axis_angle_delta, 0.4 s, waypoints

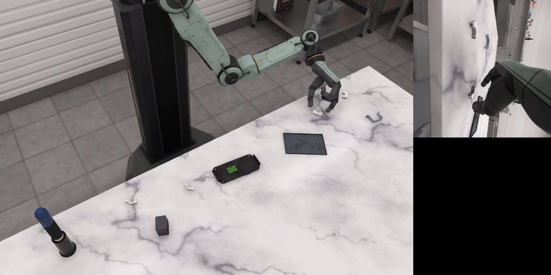R 423 429 37, 42 -66 -62, 85 52 2, 30, tips 20 22 148, 20 90 150, 8 52 90, -13 49 79. Camera 1016 -461 996, -55 34 -76, 53 85 0

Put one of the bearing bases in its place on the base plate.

position: 0.1 0.0 -2.1; rotation: 0.58 -0.54 0.62 0.1; gripper: 3.0; thumb: 0.0 0.0 0.0; index: 0.0 0.0 0.1; middle: 0.0 0.0 0.0; ring: 0.0 0.0 0.1
